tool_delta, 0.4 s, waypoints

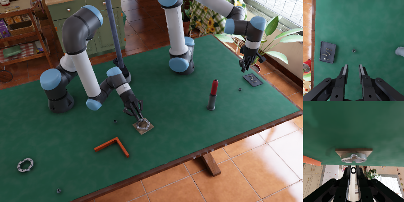R -107 1008 896, 48 61 -63, 80 -1 60, 12. L 512 887 1143, 1 100 0, -81 1 -58, 26. Camera 1825, -3 71 71, 100 4 0

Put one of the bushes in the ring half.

R496500511500500500495
